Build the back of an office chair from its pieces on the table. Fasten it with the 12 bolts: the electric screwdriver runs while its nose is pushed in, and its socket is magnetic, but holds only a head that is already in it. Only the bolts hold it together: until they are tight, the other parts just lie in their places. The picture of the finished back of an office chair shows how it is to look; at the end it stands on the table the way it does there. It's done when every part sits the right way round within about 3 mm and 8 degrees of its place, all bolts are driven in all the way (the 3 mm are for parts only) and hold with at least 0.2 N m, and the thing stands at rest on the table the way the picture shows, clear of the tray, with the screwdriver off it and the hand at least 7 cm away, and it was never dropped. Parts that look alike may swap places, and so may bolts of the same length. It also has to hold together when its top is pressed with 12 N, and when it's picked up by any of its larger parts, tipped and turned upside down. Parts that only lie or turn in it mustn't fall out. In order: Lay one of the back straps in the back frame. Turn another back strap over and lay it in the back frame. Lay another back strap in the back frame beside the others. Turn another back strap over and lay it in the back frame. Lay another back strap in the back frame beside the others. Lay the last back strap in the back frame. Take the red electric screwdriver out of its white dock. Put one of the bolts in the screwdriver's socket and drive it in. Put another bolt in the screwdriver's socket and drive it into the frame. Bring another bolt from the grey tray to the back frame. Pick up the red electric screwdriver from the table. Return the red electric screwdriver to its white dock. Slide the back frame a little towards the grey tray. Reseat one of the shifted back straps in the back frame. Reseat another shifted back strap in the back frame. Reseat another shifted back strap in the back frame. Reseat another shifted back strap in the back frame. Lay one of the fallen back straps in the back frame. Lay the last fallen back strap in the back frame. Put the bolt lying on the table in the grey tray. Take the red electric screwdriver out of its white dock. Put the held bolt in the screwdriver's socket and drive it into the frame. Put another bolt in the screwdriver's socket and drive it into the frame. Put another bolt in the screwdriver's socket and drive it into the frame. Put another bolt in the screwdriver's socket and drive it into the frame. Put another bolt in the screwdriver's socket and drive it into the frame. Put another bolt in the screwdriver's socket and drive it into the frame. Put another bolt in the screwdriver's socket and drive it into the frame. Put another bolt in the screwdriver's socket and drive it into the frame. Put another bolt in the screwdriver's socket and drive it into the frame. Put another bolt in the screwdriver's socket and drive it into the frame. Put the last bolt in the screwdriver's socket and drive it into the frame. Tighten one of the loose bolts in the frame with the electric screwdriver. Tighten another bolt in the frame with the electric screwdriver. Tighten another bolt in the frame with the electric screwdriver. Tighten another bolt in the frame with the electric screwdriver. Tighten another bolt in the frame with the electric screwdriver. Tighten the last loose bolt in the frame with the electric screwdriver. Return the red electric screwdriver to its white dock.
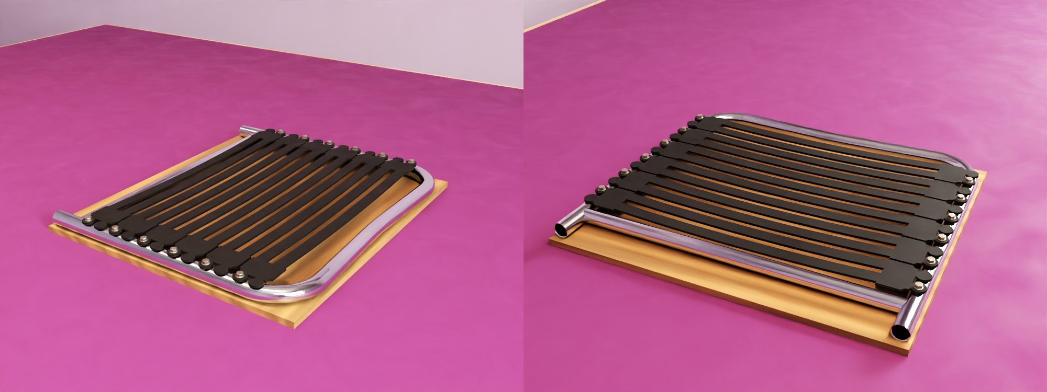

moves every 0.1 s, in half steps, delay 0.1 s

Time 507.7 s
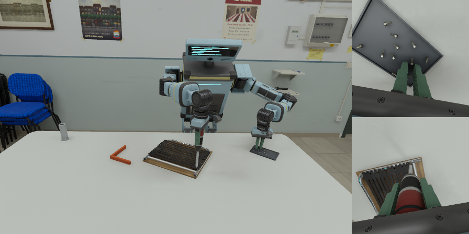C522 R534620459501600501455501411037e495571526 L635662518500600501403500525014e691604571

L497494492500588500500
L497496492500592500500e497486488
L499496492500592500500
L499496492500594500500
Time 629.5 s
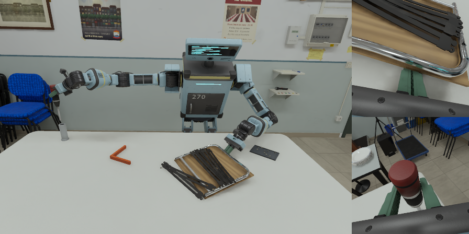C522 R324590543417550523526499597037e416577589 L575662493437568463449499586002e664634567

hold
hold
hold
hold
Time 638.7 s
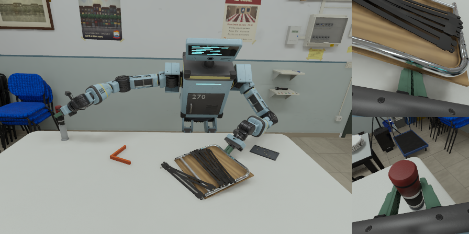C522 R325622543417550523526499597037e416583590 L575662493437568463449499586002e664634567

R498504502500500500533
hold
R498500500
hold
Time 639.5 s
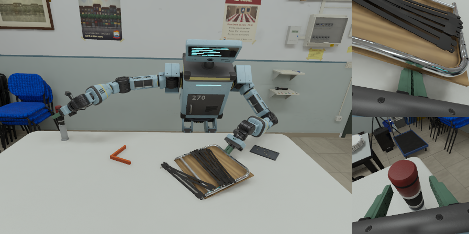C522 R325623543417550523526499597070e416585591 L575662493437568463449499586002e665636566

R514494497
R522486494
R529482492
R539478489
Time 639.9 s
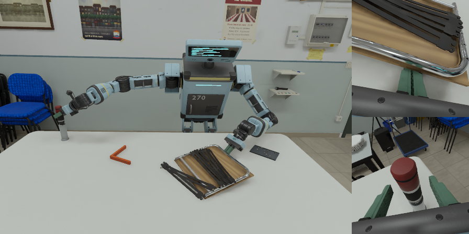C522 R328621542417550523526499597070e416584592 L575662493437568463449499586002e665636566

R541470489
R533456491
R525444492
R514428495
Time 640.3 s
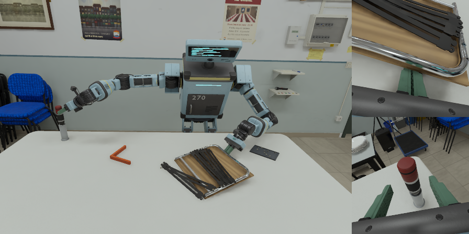C522 R337612540417550523526499597070e415581596 L575662493437568463449499586002e665636566

R506418496
R502422498
R500436502
R498454504
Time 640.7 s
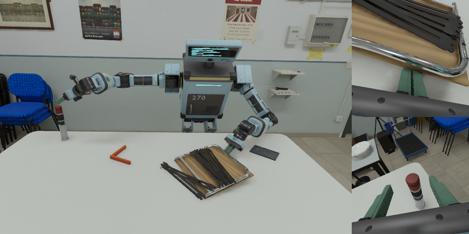C522 R338596539417551522526499597070e415579596 L575662493437568463449499586002e664636566

R500472502
R500488500
hold
hold
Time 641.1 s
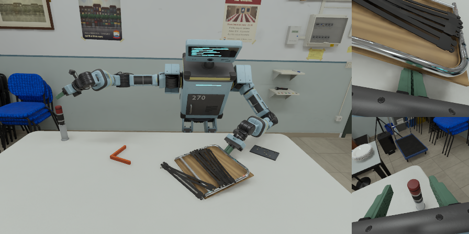C522 R338590539417551523526499597070e415579595 L575662493437568463449499586002e664636566

hold
hold
hold
hold
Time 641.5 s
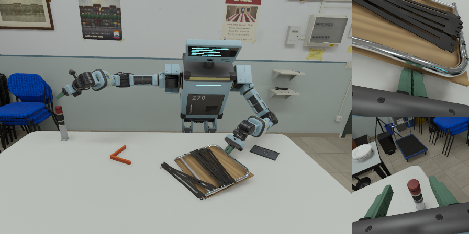C522 R338590539417550523526499597070e415579595 L575662493437568463449499586002e665636566

hold
hold
hold
hold
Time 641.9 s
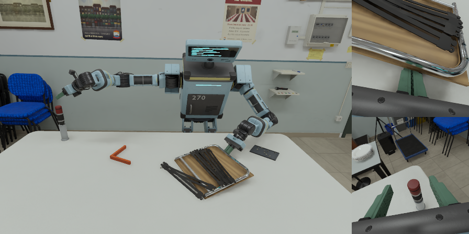C522 R338590539417550523526499597070e415579595 L575662493437568463449499586002e664636566

hold
hold
hold
hold
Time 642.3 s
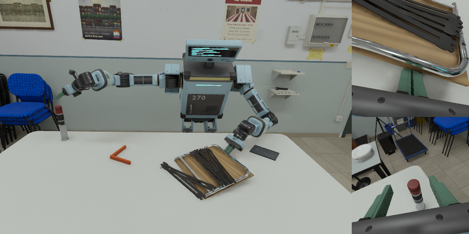C522 R338590539417550523526499597070e415579595 L575662493437568463449499586002e664636566

hold
hold
hold
hold
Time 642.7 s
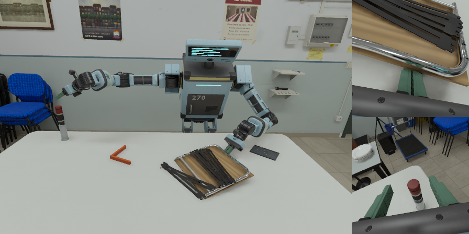C522 R338590539417550523526499597070e415579595 L575662493437568463449499586002e664636566

hold
hold
hold
hold
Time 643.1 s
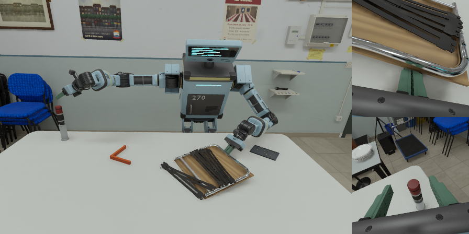C522 R338590539417550523526499597070e415579595 L575662493437568463449499586002e664636566

hold
hold
hold
hold
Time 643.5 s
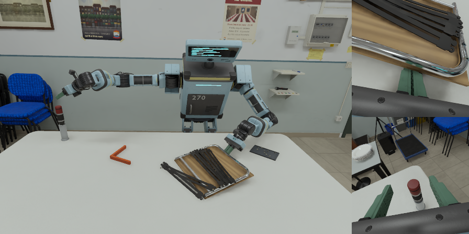C522 R338590539417550523526499597070e415579595 L575662493437568463449499586002e664636566

hold
hold
hold
hold
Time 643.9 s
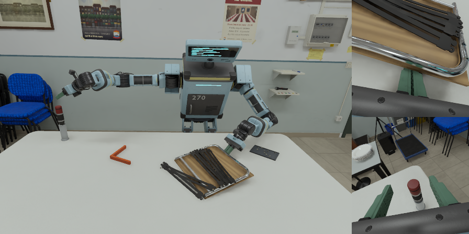C522 R338590539417550523526499597070e415579595 L575662493437568463449499586002e664636566

hold
hold
hold
hold
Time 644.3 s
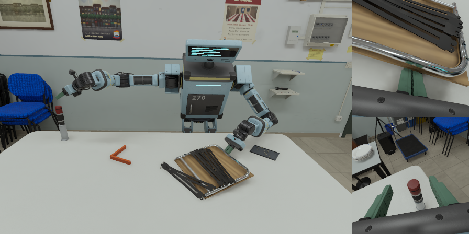C522 R338590539417550523526499597070e415579595 L575662493437568463449499586002e664636566

hold
hold
hold
hold
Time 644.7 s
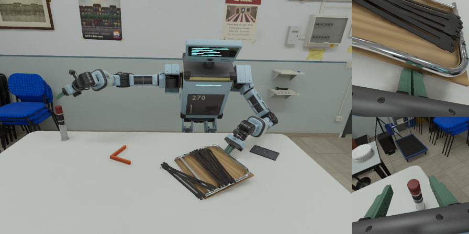C522 R338590539417550523526499597070e415579595 L575662493437568463449499586002e664636566

hold
hold
hold
hold
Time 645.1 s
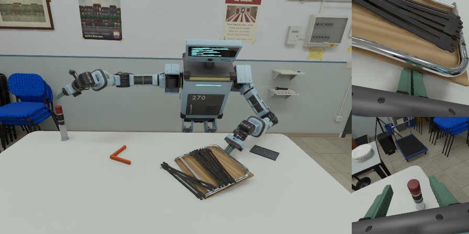C522 R338590539417550523526499597070e415579595 L575662493437568463449499586002e664636566

hold
hold
hold
hold
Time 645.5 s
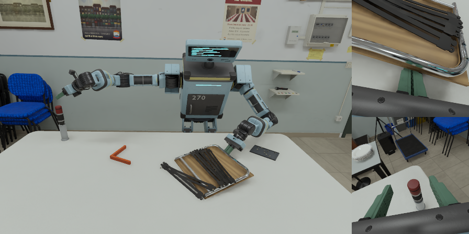C522 R338590539417550523526499597070e415579595 L575662493437568463449499586002e664636566

hold
hold
hold
hold
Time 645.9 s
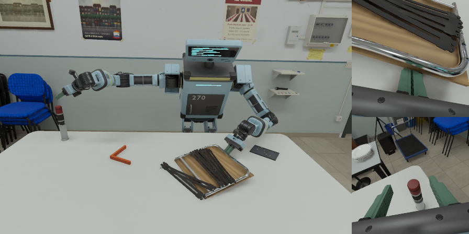C522 R338590539417550523526499597070e415579595 L575662493437568463449499586002e664636566

hold
hold
hold
hold
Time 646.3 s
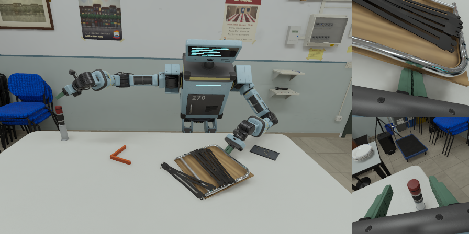C522 R338590539417550523526499597070e415579595 L575662493437568463449499586002e664636566

hold
hold
hold
hold
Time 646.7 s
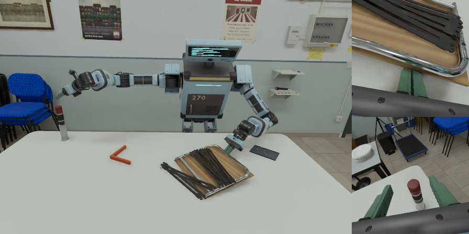C522 R338590539417550523526499597070e415579595 L575662493437568463449499586002e664636566

hold
hold
hold
hold
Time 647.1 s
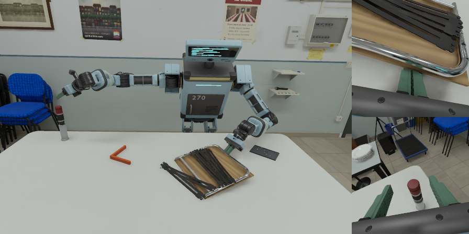C522 R338590539417550523526499597070e415579595 L575662493437568463449499586002e664636566

hold
hold
hold
hold
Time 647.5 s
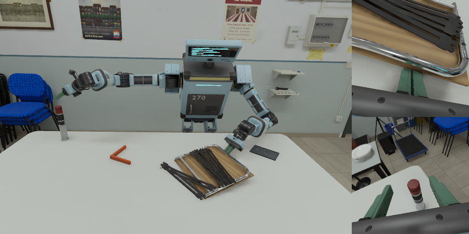C522 R338590539417550523526499597070e415579595 L575662493437568463449499586002e664636566

hold
hold
hold
hold
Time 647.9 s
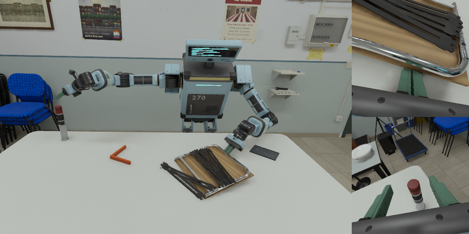C522 R338590539417550523526499597070e415579595 L575662493437568463449499586002e664636566

hold
R500500500500500500460
R504500498504498498500
R508502495509494493500
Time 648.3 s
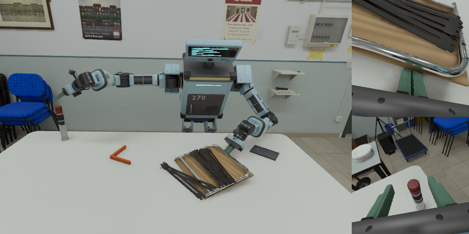C522 R338590539417550523526499597058e415579595 L575662493437568463449499586002e664636566

R517504493517486487500
R525506490526478478500
R533506487536470471500
R541508481541464467500
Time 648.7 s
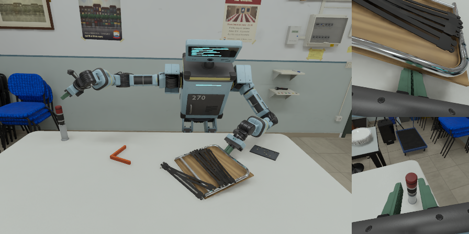C522 R343591537421557521511480597030e415579594 L575662493437568463449499586002e664636566

R544508476543460464500
R544510478541456463500
R544510478539454463500
R545508480537452465500
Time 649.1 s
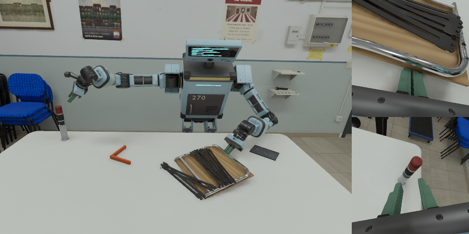C522 R352593532432571518472453583030e416579591 L575662493437568463449499586002e664636566

R544506478535448465500
R545506480533446465500
R545506480530446468500
R544504478528444468500
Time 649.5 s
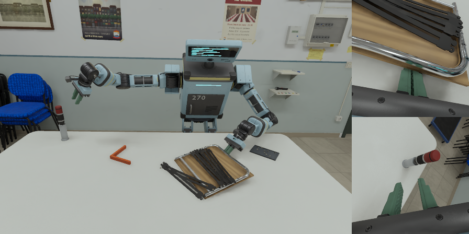C522 R362595527446583514431447550030e417579587 L575662493437568463449499586002e664636566

R545504480526442468500
R545504484524440468500e503490492
R545504484520438468500 Le500500500
R545506482518438470500e503494490
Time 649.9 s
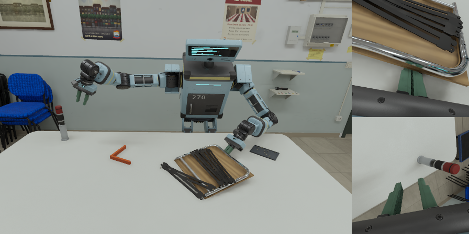C522 R372595523462592509408462503030e418577584 L575662493437568463449499586002e664635566

R547506480514438471500 Le500504498
R549500482512436471500e502482496
R549504482510434473500 Le500504498
R545502480504434474500e502484498
